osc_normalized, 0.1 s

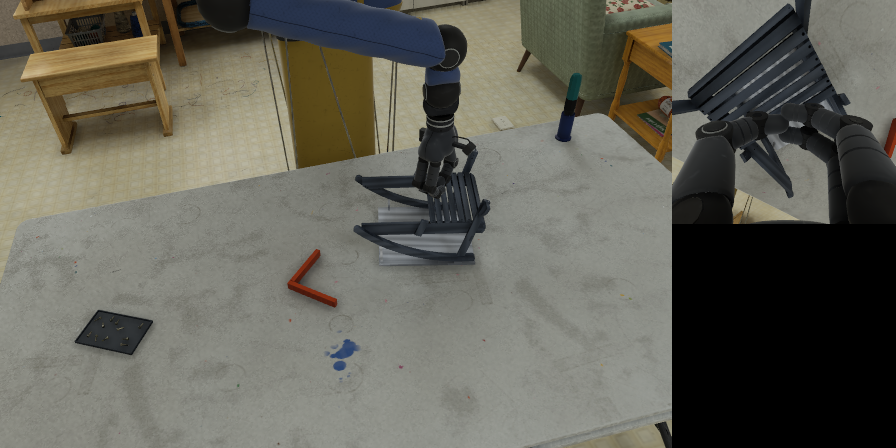R 711 93 162, 1 1 -100, 60 -80 0, 0, tips 0 -6 158, 15 6 160, -15 4 159. Base. Camera 1738 -322 1038, -74 12 -66, 22 97 -7

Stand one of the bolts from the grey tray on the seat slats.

[0.000, 0.000, 0.000, 0.000, 0.000, 0.000, 1.00, 0.000, 0.000, 0.000, 0.000, 0.000, 0.000, 0.000, 0.000, 0.000, 0.000, 0.000, 0.000]
